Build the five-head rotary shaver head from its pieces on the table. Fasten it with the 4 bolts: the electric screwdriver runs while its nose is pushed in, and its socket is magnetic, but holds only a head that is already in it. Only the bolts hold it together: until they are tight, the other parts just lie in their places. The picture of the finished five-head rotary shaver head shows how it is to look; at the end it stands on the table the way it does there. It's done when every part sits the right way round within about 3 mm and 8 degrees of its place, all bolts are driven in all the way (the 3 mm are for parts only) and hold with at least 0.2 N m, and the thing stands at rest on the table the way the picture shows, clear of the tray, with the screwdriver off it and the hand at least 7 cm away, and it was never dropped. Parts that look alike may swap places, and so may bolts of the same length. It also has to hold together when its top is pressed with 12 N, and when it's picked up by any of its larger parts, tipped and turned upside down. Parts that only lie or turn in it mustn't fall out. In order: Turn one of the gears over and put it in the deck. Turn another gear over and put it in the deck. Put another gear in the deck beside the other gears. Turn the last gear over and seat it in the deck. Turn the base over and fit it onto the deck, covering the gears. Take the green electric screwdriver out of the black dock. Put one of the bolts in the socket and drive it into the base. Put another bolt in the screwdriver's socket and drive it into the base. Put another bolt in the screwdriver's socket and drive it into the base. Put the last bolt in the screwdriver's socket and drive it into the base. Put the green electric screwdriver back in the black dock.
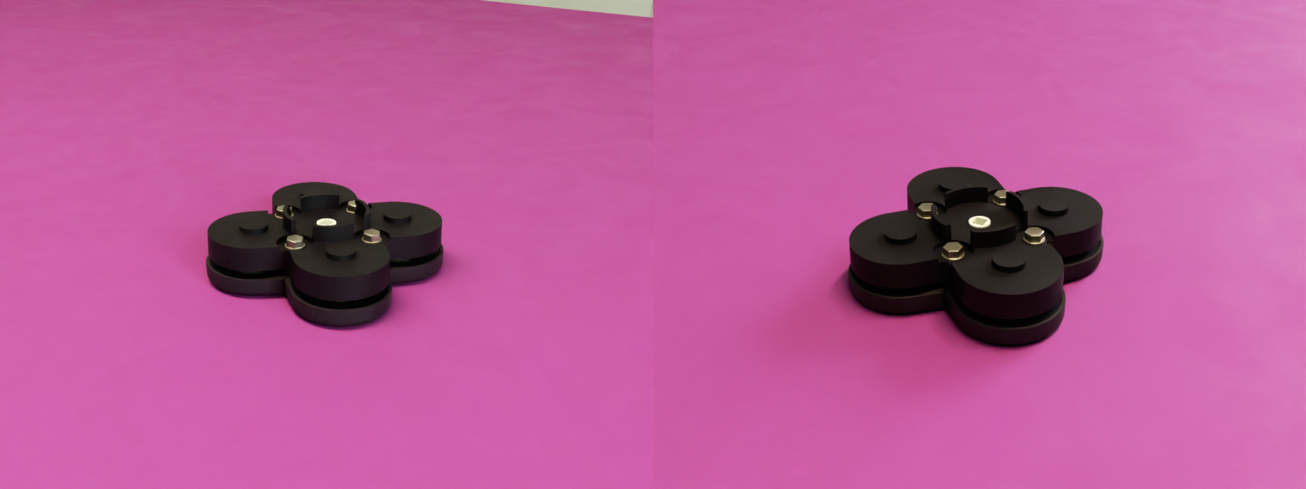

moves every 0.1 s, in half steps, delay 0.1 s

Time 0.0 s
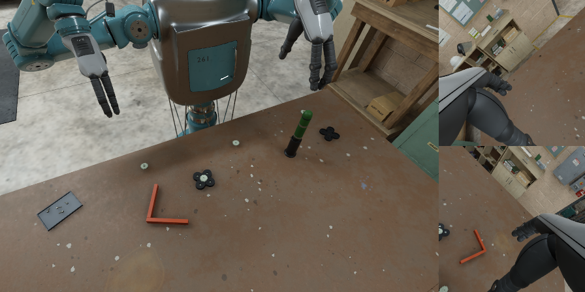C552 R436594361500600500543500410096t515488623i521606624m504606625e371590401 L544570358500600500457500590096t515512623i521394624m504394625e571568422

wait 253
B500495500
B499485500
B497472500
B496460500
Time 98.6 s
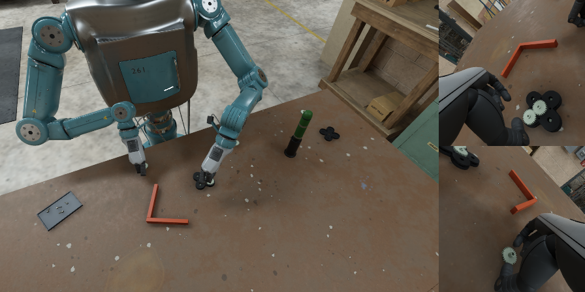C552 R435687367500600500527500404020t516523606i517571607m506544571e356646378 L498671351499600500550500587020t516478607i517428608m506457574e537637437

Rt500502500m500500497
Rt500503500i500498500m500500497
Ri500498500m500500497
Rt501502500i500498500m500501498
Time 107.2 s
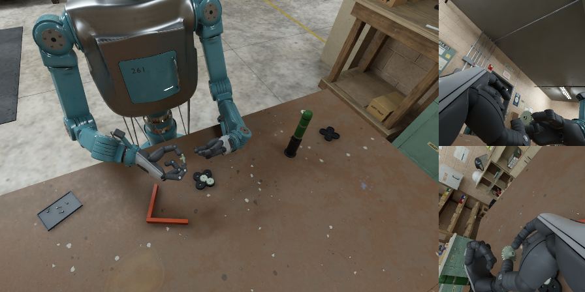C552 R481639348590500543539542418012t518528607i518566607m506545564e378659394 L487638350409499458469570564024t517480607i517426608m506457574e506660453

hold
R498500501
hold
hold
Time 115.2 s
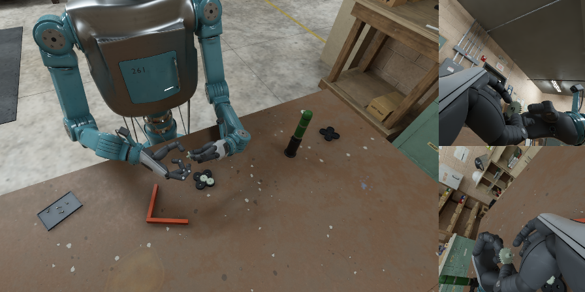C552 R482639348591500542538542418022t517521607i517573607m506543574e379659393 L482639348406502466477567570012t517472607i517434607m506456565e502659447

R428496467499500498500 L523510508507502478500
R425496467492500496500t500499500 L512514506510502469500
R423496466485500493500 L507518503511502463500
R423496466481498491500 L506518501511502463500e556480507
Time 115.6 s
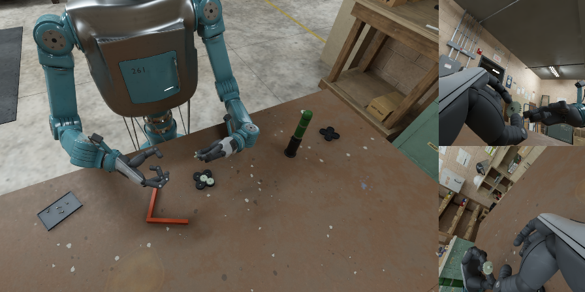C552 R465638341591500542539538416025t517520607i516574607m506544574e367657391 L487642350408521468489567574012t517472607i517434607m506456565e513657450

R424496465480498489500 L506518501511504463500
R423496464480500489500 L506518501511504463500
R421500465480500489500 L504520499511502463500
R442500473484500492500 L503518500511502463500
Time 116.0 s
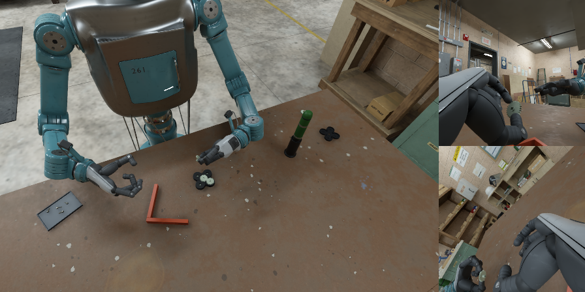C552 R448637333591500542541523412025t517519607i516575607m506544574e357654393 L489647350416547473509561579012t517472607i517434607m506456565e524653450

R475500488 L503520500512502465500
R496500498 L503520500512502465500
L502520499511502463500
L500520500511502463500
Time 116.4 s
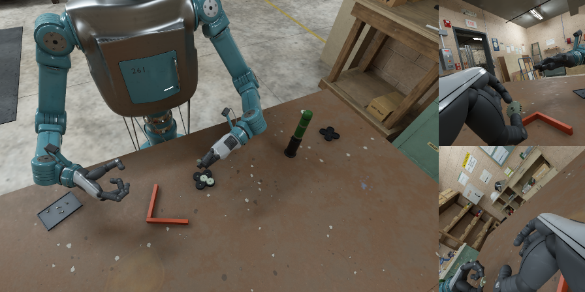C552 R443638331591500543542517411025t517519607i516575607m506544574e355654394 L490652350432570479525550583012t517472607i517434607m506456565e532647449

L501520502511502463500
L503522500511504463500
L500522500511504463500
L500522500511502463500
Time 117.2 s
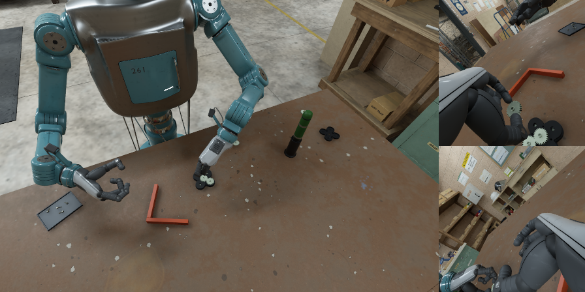C552 R443638331591500543542517411025t517519607i516575607m506544574e355654394 L492664351479598494547516587012t517472607i517434607m506456565e538638440

L499526498512504465500
L497538500508502473500
L497552500
L499546498i500503499
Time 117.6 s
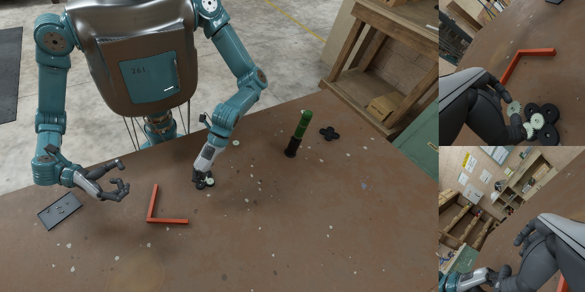C552 R443638331591500543542517411025t517519607i516575607m506544574e355654394 L492671351501600501550499587012t517472607i517434607m506456565e536636434

hold
L500504500
hold
L500500500
hold
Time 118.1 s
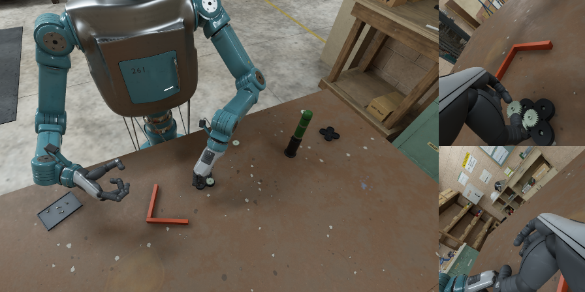C552 R443638331591500543542517411025t517519607i516575607m506544574e355654394 L492675351501600500550499587012t517472607i517434607m506456565e534638435

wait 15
Lt500496498
hold
hold
hold
hold
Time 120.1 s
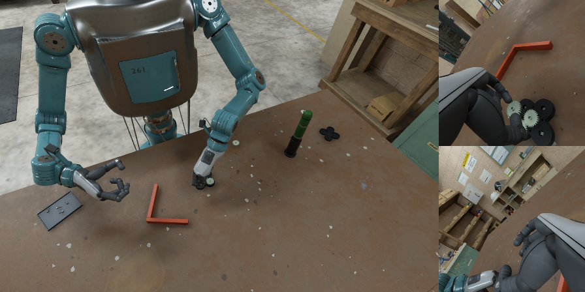C552 R443638331591500543542517411025t517519607i516575607m506544574e355654394 L492675351501600500550499587012t517471606i517434607m506456565e534638435

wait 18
L498500501
L491506511501500502500
L481512521501500504500
L475514527500498507500
L477514526503498508500
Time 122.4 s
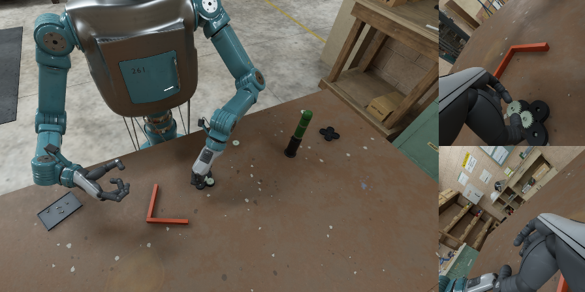C552 R443638331590500543542517411025t517519607i516575607m506544574e355654394 L490677353499600501550500587012t517471606i517434607m506456565e534639437

L484518519
L491520511501500502500
L496514505
hold
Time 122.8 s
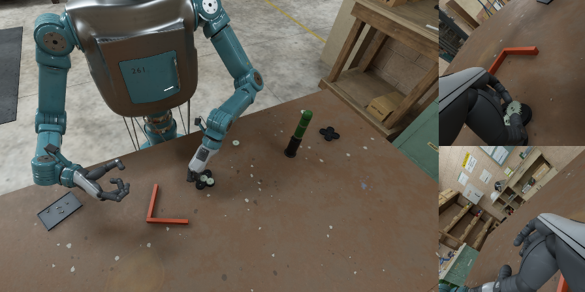C552 R443638331591500543542517411025t517519607i516575607m506544574e355654394 L486680357496600502549500587012t517471606i517434607m506456565e533642440

hold
L500500500
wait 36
L500500500498500501500t501495498i501505498m500500499
Lt501494498
L501500502498500501500m500499499
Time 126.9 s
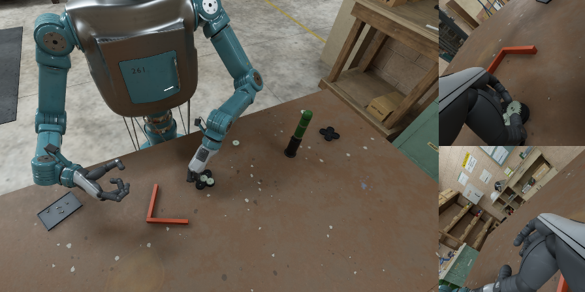C552 R443638331591500543542517411025t517519607i516575607m506544574e355654394 L486681357495600501549501587012t517471606i517434607m506456564e533642441

hold
Lm500499499
hold
hold
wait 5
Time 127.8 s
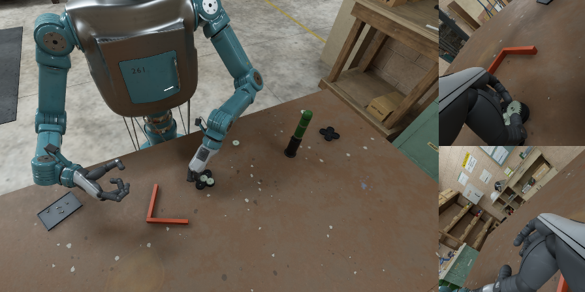C552 R443638331591500543542517411025t517519607i516575607m506544574e355654394 L486681358495600501549502587012t517471607i518434607m506454563e534643441

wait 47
L500502500
L499502498502500499500
L499502498
L500502500
hold
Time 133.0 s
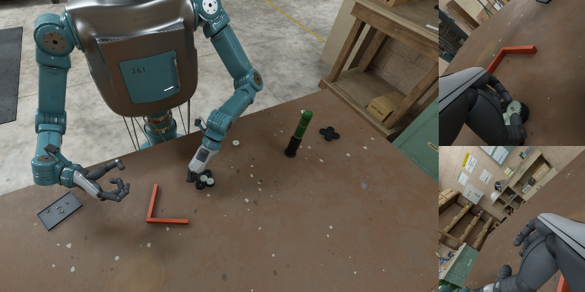C552 R443638331591500543542517411025t517519607i516575607m506544574e355654394 L486681357495600502549501587012t517471607i518434607m506454563e533643441

L500502500
L500502500
L500504500
Li501505498
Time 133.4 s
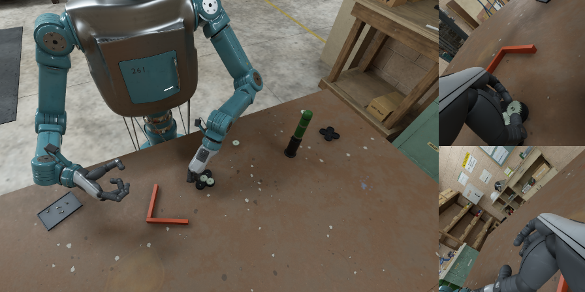C552 R443638331591500543542517411025t517519607i516575607m506544574e355654394 L486682357495600501549501587012t517471607i518434607m506454563e533643441

L500502500
L500502500
L500504500
L500502500500496500500
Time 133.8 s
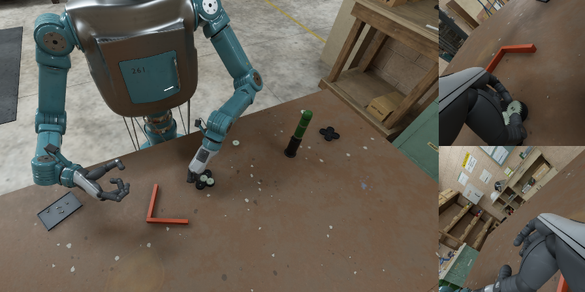C552 R443638331591500543542517411025t517519607i516575607m506544574e355654394 L486682357495600501549501587012t517471607i518434607m506454563e533643441

L500502500
L500502500500502500500
L500502500500506500500
hold
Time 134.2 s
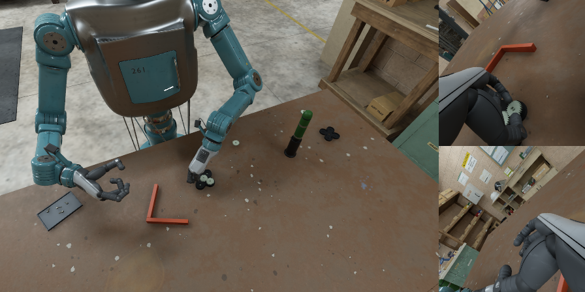C552 R443638331591500543542517411025t517519607i516575607m506544574e355654394 L486683357495600501549501587012t517471607i518434607m506454563e533643441

L500500500500498500500
hold
hold
hold
hold
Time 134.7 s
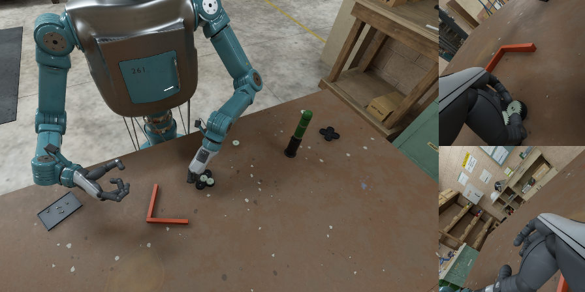C552 R443638331591500543542517411025t517519607i516575607m506544574e355654394 L486683357495600501549501587012t517471607i518434607m506454563e533643441

Le486514505
hold
hold
hold
hold
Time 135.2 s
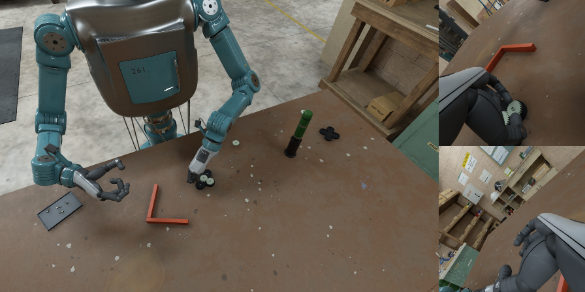C552 R443638331591500543542517411025t517519607i516575607m506544574e355654394 L486683357495600501549501587011t517471607i518434607m506454563e531645442

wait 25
Lt500497499i500503499
L500502500t501500500i500501500
L500498500t500501500i500499500
L500488500t500502500i500498500
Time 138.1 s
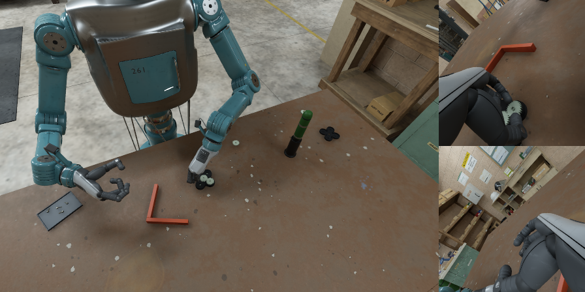C552 R443638331591500543542517411025t517519607i516575607m506544574e355654394 L486683357495600501549501587012t518471607i518434607m506454563e531645442

L499476498m500500501
L500470500t499505500i499496500m500501504
L502462499t499505500i499496500m500500506
L502456499m500500506
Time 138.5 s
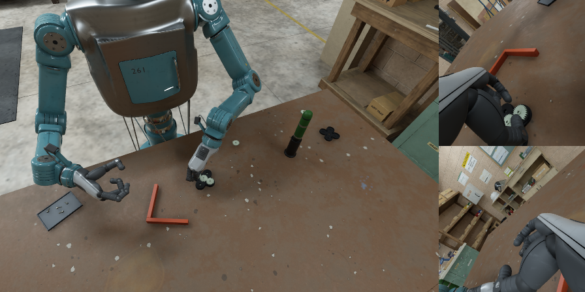C552 R443638331591500543542517411025t517519607i516575607m506544574e355654394 L486678357495600501549501587017t517475607i517431607m506455565e532644441

L500462500m500500505
Lm500501504
L500496500m500501504
hold
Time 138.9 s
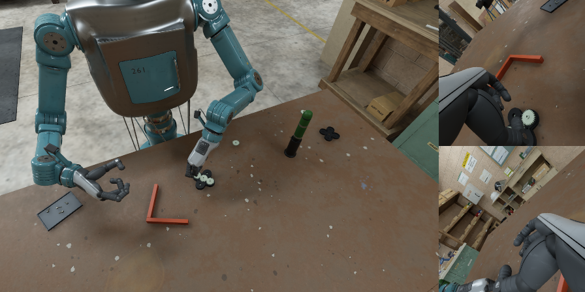C552 R443638331591500543542517411025t517519607i516575607m506544574e355654394 L486672357495600501549501587020t517477607i517429607m506456572e533642439

hold
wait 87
L503492505500494500500t500501500
L513478515500482500500
L524476527500466500500i500499500
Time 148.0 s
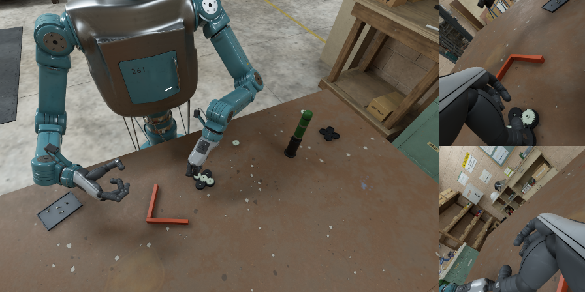C552 R443638331591500543542517411025t517519607i516575607m506544574e355654394 L487670358495600501546501589020t517478607i517429607m506456574e533642439

L539490541502448499500
L546502548500436497500t500501500i500499500
L547504550500432497500i500499500
L547502550502432499500t500501500
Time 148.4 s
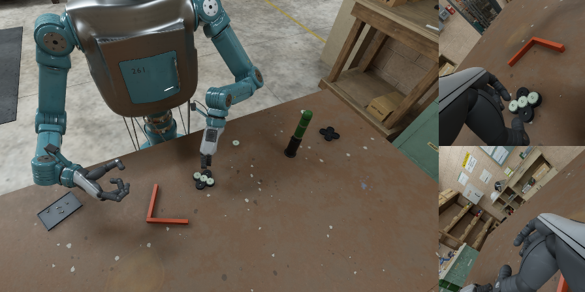C552 R443638331590500543542517411025t517519607i516575607m506544574e355654394 L495669367496600500508501600021t517478607i517428608m506456574e535645448

L547502553503432498500i500499500
L548504554503432498500t500501500i500499500
L547504553502432496500
L546504551502430496500t500502500i500499500
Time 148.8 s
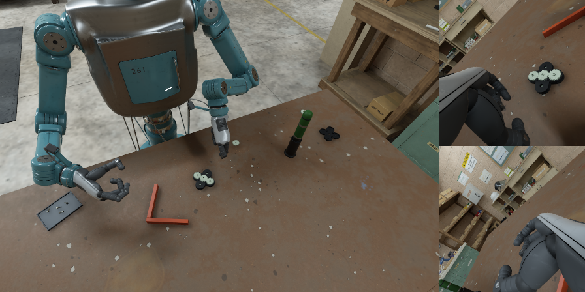C552 R443638331590500543542517411025t517519607i516575607m506544574e355654394 L506669378496600499459500591023t517479607i517427608m506456574e533649458

L546504551503430498500
L541504544503438498500i500499500
L531502534503454498500
L519500521500468497500e472514502
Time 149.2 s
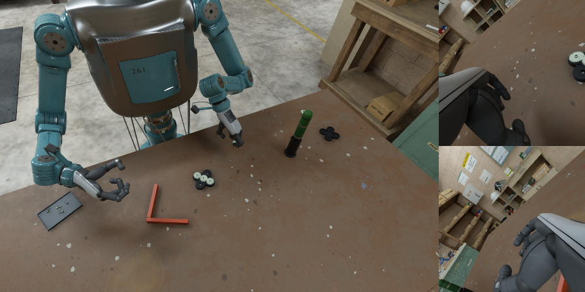C552 R443638331590500543542517411025t517519607i516575607m506544574e355654394 L515670388498600499422499562025t517481607i517426608m506456574e528653462

L519500516500472497500e401544509
L520504525502470499500i500499500e379548512
L525512536504460499500e396532509
L533518536503452498500e415518504
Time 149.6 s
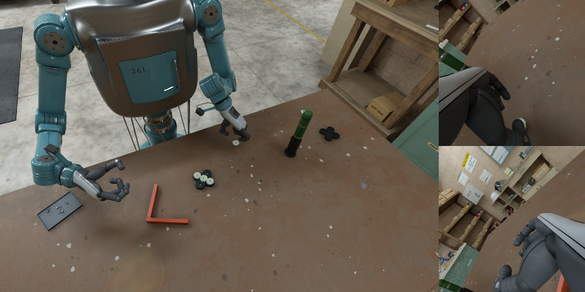C552 R442638331590500543542517411025t517519607i516575607m506544574e355654394 L519670393499600498409499542025t517481607i517425608m506456574e512660464

L524536527503464498500
L510552515
L503542505
L501518502
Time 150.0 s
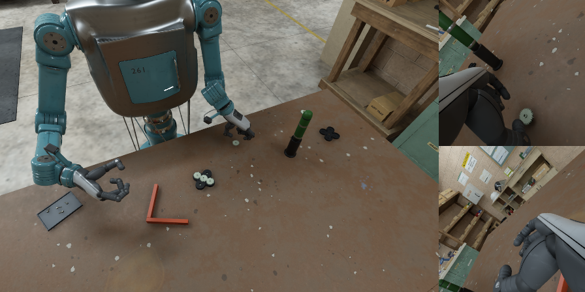C552 R443638331591500543542517411025t517519607i516575607m506544574e355654394 L524678398499600500403499523026t517481607i517424608m506456574e500663468

hold
L499500498
hold
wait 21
L500500500500510500500
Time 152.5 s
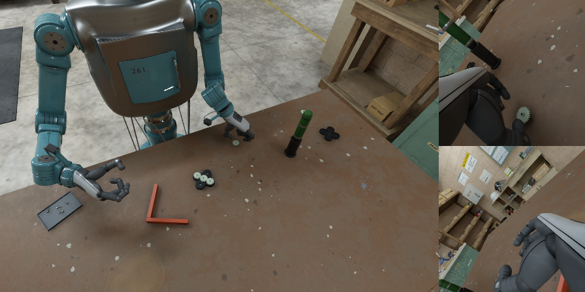C552 R443638331591500543542517411025t517519607i516575607m506544574e355654394 L524679397500600500403500523026t517481607i517424608m506456574e500663469

L500502500500524500500
L500502500500534500500
L498504501500536500500
L497502500500536500500
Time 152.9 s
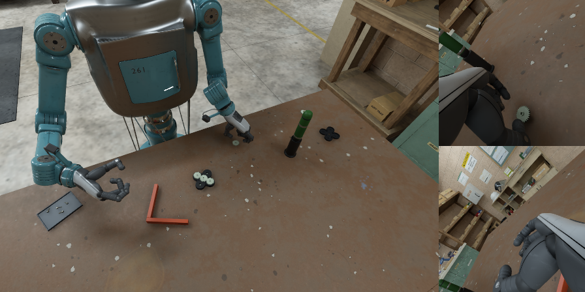C552 R443638331590500543542517411025t517519607i516575607m506544574e355654394 L524679397500600500409500541026t517481607i517424608m506456574e503662473

L499502498500536500500i500501500
L500502500498536501500
L500504500498536501500
L500504500500536500500
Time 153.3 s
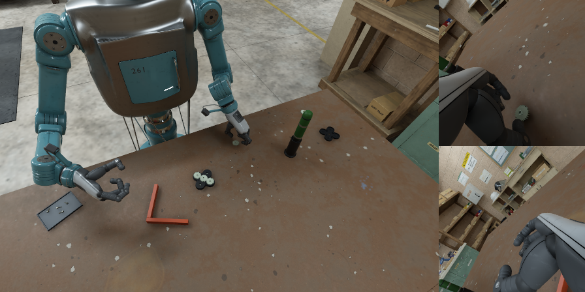C552 R443638331590500543542517411025t517519607i516575607m506544574e355654394 L523680397500600500423500564025t517481607i517425608m506456574e509661480

L500502500500536500500
L499502498498536501500
L499502498498534501500
L500502500500534500500
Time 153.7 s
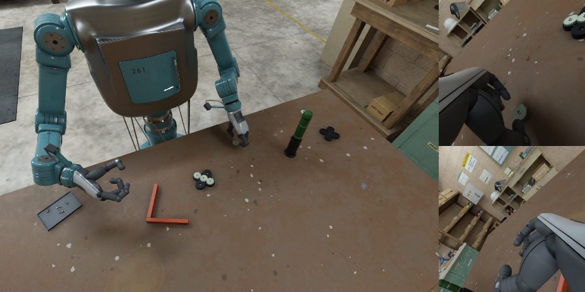C552 R443638331590500543542517411025t517519607i516575607m506544574e355654394 L523681397500600500443500582025t517481607i517425608m506456574e516657485

L500504500500536500500t500499500i500501500
L499504498500536500500
L499502498500536500500
L500502500500536500500
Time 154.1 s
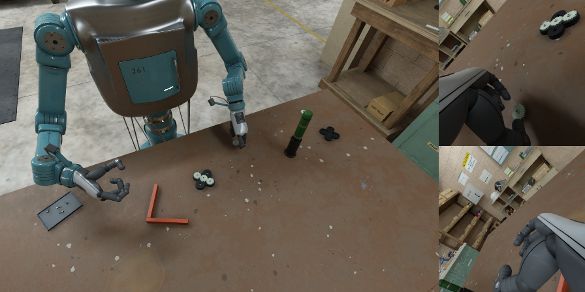C552 R443638331591500543542517411025t517519607i516575607m506544574e355654394 L523681397500600500466500594024t517480607i517426608m506456574e524653489

L500502500500536503500
L500502500500536503500
L499502498500536500500i500501500
L497506500500532500500
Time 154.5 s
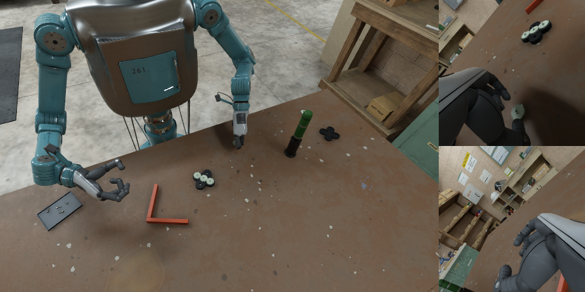C552 R443638331591500543542517411025t517519607i516575607m506544574e355654394 L523682397500600500493500600024t517480607i517426608m506456574e532647491

L500506500500528500500t500498499i500503499m500500497
L500512500500518500500t500497499i500503499
L500518500t500497499i500503499m500500497
L500514500t500497500i500503500m500500497
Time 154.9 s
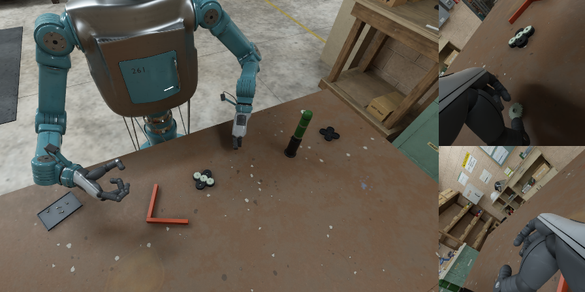C552 R443638331591500543542517411025t517519607i516575607m506544574e355654394 L522684397500600500510500600020t517478606i517429607m506456571e538643491

L500506500m500500497
Lt500498500i500502500m500500497
Lt500497500i500502500m500500497
Li500503500m500500497
Lt500498500m500500497
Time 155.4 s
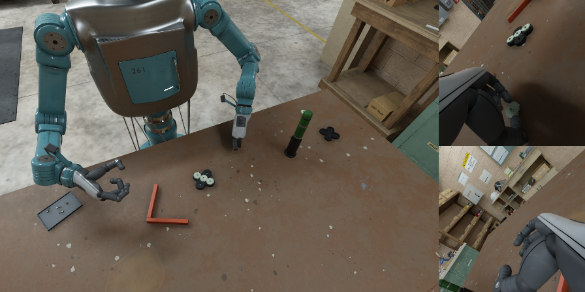C552 R443638331591500543542517411025t517519607i516575607m506544574e355654394 L522685397500600500510500600015t517475606i517432607m506456567e537643492

Lt501498499i501503499
Lt501497499
Li500503500
hold
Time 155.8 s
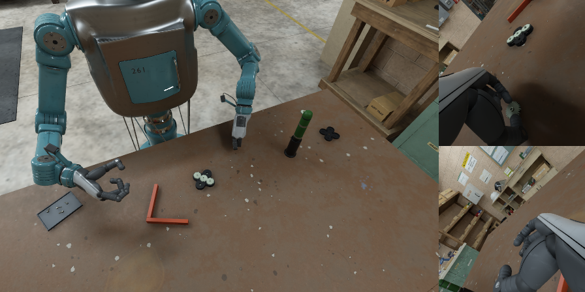C552 R443638331591500543542517411025t517519607i516575607m506544574e355654394 L522685397500600500510500600013t517473606i518434607m506456564e537643492

L500498500
hold
L500498500t500497499i501504498
L500496500
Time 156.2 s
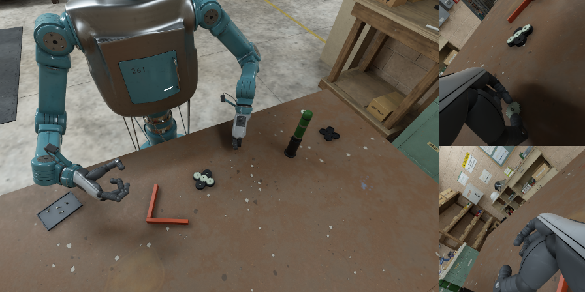C552 R443638331591500543542517411025t517519607i516575607m506544574e355654394 L522685397500600500510500600012t517472606i517434608m506456564e537643492

hold
hold
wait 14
Lt499497499
hold
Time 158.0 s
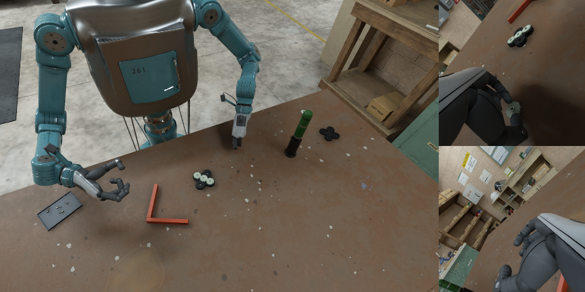C552 R443638331591500543542517411025t517519607i516575607m506544574e355654394 L522684397500600500510500600012t517473606i518434607m506456564e538643492

hold
hold
hold
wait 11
L500490500
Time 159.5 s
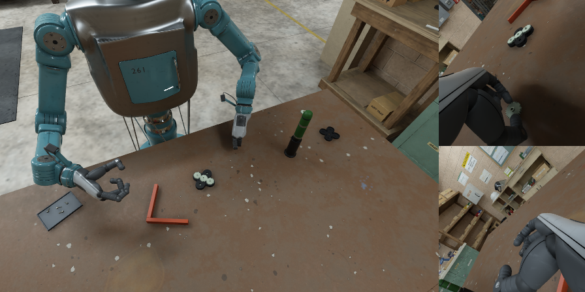C552 R443638331591500543542517411025t517519607i516575607m506544574e355654394 L522684397500600500510500600012t517472607i518434607m506456564e538643492

L501464502e508494497
L501442502
L499438498
R500500500 L497446495500506500500
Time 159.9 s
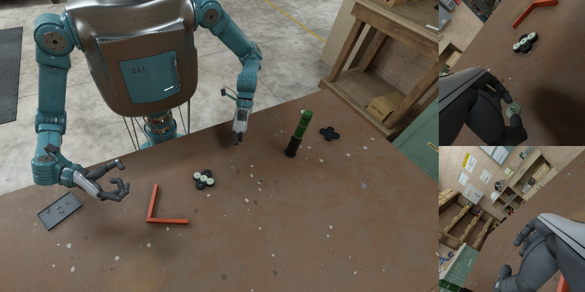C552 R443638331591500543542517411025t517519607i516575607m506544574e355654394 L523677397500600500510500600012t517472607i518434607m506456564e539642491

L492460489501516502500
L486474480502524503500
L482490474504532502500
L479498471504536502500
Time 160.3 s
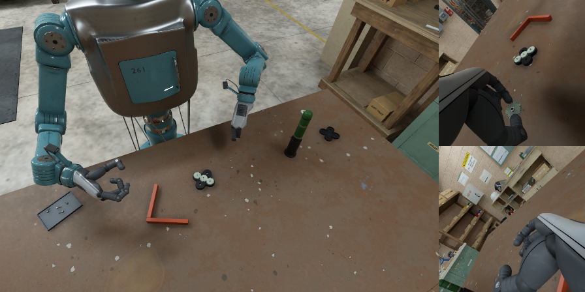C552 R443638331591500543542517411025t517519607i516575607m506544574e355654394 L520668394499600501523499597012t516472607i518434607m506456564e544639485

L478500469502536503500
L477500470502536503500t501497499
L477500470502536503500
L477500467502536503500
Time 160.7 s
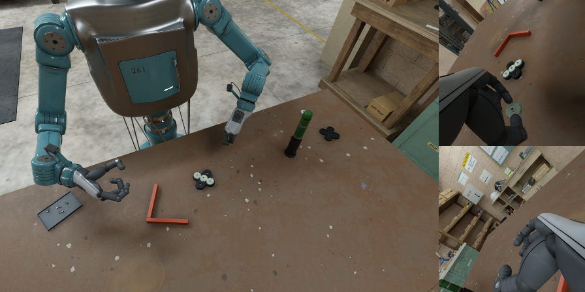C552 R443638331591500543542517411025t517519607i516575607m506544574e355654394 L515668388498600504548498588012t517473607i518435607m506456564e546639474

L477500467501536502500t500496498
L477500470501536502500
L478500472504536502500
L478500472504536502500
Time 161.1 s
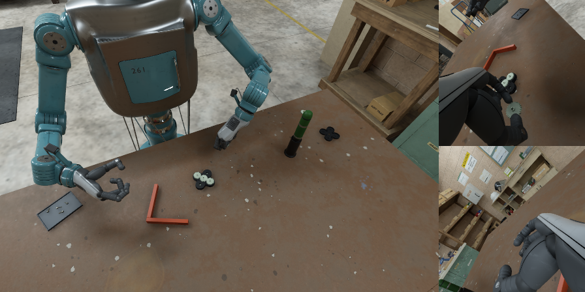C552 R443638331591500543542517411025t517519607i516575607m506544574e355654394 L510668381498600506570497571012t517472607i518434607m506456564e545640462

L478500472502536503500
L478500472502536503500i500504499
L477500470501536502500
L477500470503536500500
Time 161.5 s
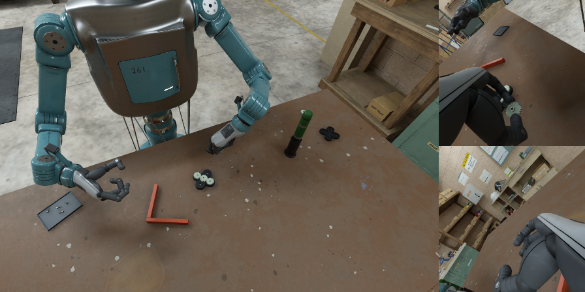C552 R443638331591500543542517411025t517519607i516575607m506544574e355654394 L505668375498600509587497550012t517472607i517434608m506456564e542639449

L477500470504536502500
L477500470504536502500
L478500469501536502500
L478500469501536502500
